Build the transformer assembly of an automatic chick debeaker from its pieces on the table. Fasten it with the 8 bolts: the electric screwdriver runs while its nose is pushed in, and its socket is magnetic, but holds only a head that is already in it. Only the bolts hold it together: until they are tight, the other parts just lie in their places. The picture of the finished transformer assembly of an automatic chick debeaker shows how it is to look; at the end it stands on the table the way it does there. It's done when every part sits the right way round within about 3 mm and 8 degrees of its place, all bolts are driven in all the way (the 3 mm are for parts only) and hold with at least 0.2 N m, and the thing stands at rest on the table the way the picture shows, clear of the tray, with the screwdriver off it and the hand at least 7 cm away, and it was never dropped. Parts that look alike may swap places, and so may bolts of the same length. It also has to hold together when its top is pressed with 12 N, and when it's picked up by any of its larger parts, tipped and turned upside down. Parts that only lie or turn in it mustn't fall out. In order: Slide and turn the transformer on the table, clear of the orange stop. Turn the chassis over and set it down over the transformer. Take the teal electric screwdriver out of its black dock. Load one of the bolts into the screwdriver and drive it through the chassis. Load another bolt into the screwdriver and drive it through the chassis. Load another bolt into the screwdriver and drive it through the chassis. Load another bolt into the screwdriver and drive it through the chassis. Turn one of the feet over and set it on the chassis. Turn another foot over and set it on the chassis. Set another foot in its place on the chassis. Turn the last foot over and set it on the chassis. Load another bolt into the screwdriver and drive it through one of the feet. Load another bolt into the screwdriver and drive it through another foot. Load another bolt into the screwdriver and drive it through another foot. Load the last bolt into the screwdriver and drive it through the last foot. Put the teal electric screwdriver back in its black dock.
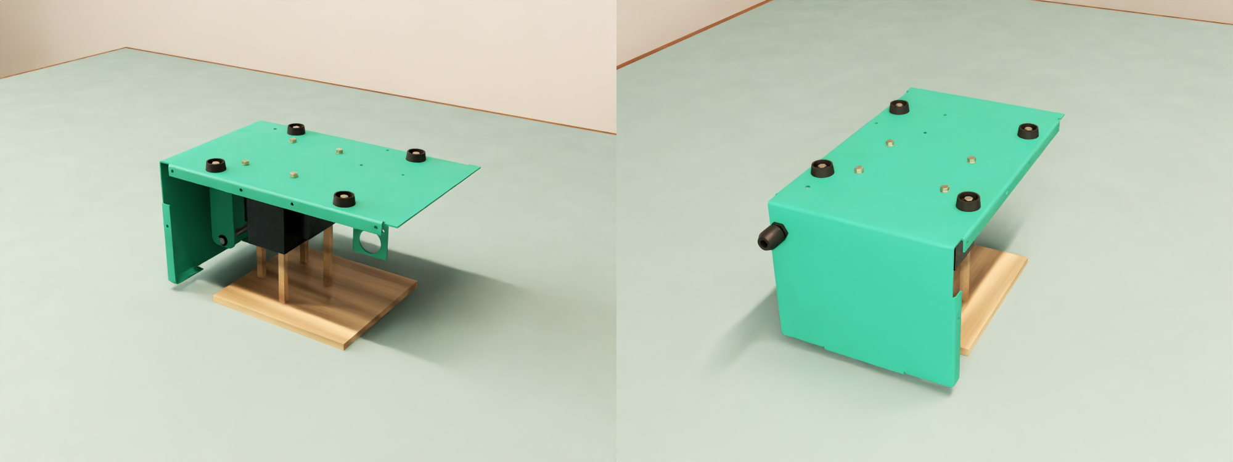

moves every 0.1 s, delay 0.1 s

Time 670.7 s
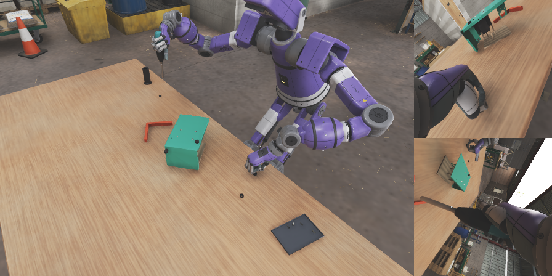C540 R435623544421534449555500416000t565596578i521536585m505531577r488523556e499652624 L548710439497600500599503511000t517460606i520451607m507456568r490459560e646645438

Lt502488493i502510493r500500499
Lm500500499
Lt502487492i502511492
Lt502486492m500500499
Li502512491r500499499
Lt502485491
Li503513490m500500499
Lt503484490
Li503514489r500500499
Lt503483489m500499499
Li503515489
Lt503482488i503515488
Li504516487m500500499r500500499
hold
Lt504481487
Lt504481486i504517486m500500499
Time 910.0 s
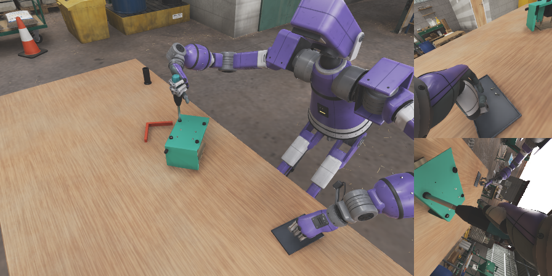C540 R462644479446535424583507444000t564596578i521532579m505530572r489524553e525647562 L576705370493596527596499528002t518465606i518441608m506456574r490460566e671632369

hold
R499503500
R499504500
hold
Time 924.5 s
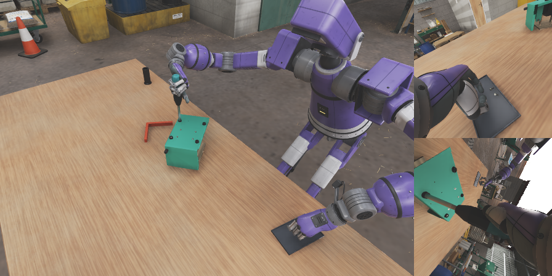C540 R462643479446535424583507444000t564596578i521532578m505529572r489524553e525647562 L575706371494597524597500526000t518463606i519443608m506456574r490460566e671632369

L492503526489510500500t500498500i500505500
L494505521491508500500i500504500
L497510512495505500500t500497500
L499512504t500496500
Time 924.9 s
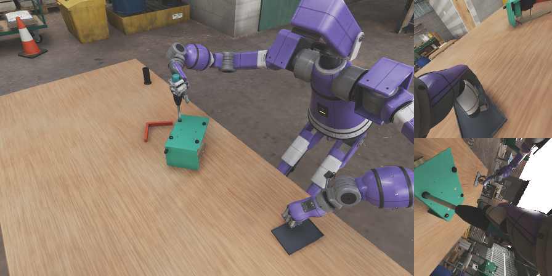C540 R462643479446535424583507444000t564596578i521532578m505529572r489524553e525647562 L573707380496599512599502513000t518461606i519447608m506456574r490460566e668634368

L500511500t500499499i500503499
L500507499500500500500t501492495i502509494m500500498r500500498
L500503498t502485489i503516488m500500497r500500497
L501501497t504478484i505520483m500500497
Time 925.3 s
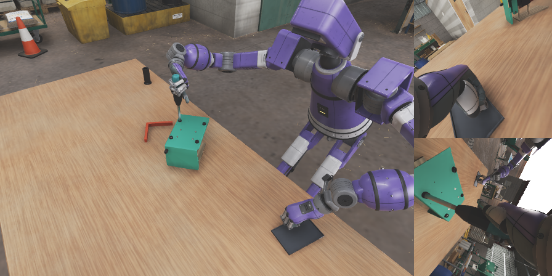C540 R462643479446535424583507444000t564596578i521532578m505529572r489524553e525647562 L572712381496599510599503511000t518460606i519449607m506456573r490460565e667636368

L501500496i505519484m500500497r500500497
L501500496m500500497r500500497
L501501497m500500497
L500502497m500500497r500500497
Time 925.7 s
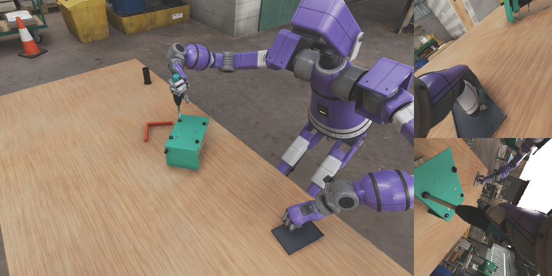C540 R462643479446535424583507444000t564596578i521532578m505529572r489524553e525647562 L573712379496599510599503511000t518459606i519450607m506456569r490460561e667636368

L500503496m500500497
L501503495m500500497r500499497
L501503494m500500497
L502503493r500499498e499496499
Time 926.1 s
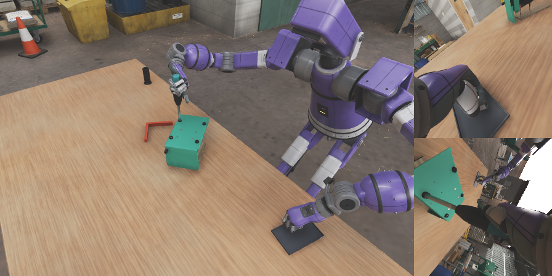C540 R462643479446535424583507444000t564596578i521532578m505529572r489524553e525647562 L573712378496599510599503511000t518459606i519450607m507456565r490459558e667635368

L502502493m500499498r500499498
L502502492i505519485
L501502493r499499499
L501502493
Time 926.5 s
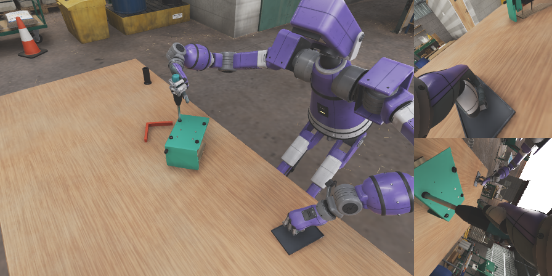C540 R462643479446535424583507444000t564596578i521532578m505529572r489524553e525647562 L573712375496599510599503511000t518459606i519450607m507455563r490458556e667634368

L501503493r500499500
L502500493t503481487i504517487m500499498r500499499
L502492493502500500500t503480486i504518486m500500499
L502486491504500499500t503481486i504517486r500499500
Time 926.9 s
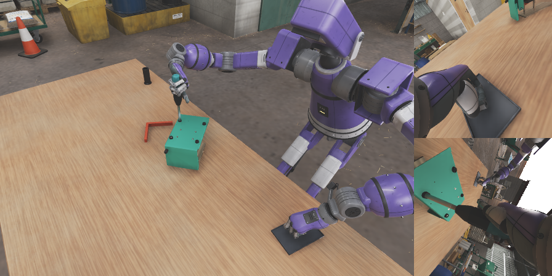C540 R462643479446535424583507444000t564596578i521532578m505529572r489524553e525647562 L574711372496599511599502512000t518459606i519450607m507455562r490457555e667634368

L503487484507500499500t502488492i502510493m500501504r500501504
L503489479509501499500t500498498i500500499m500501509r500501506
L502490478510501499500t500506500i499492500m500501511r500502507
L500491482508500500500r500501506
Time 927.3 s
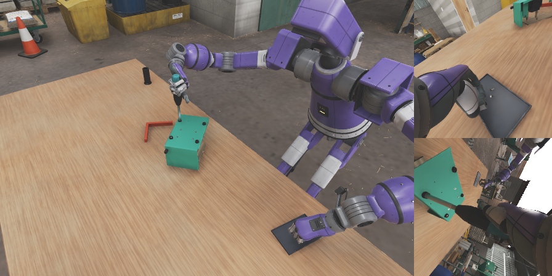C540 R462643479446535424583507444000t564596578i521532578m505529572r489524553e525647562 L575706365498598522599500511000t518459606i519449607m507456568r490458560e668632368

L500495491504500500500i499494501m500500505r500501505
L500499498r500501504
hold
hold
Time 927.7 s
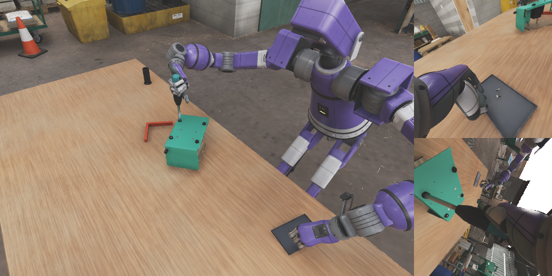C540 R462643479446535424583507444000t564596578i521532578m505529572r489524553e525647562 L575704362498596527599499511001t518465606i518441608m507456574r490459566e666632368

hold
hold
hold
hold
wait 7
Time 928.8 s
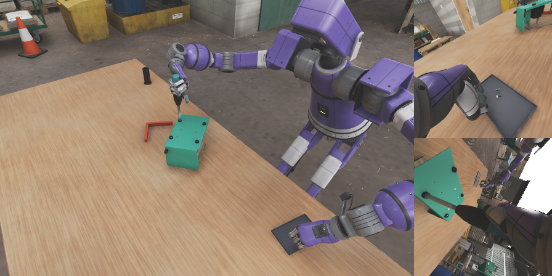C540 R462643479446535424583507444000t564596578i521532578m505529572r489524553e525647562 L575704362498596527599499511001t518465606i518441608m507456575r490459566e666632368

hold
hold
hold
hold
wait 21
